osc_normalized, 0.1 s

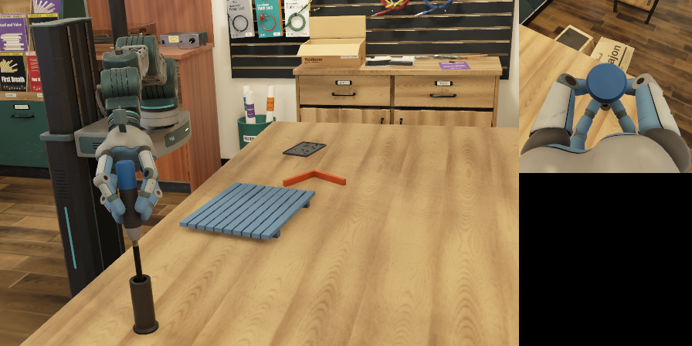R 456 -770 997, 32 -62 -71, -86 12 -50, 31, tips 0 -25 156, 25 0 157, 0 26 157, -26 0 157. Base. Camera 994 -1666 1400, -30 90 -32, 95 30 -5

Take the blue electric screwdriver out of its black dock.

[-0.001, -0.001, 0.038, 0.000, 0.000, 0.000, 0.79, 0.000, 0.000, 0.000, 0.000, 0.000, 0.000, 0.000, 0.000, 0.000, 0.000, 0.000, 0.000, 0.000, 0.000, 0.000]
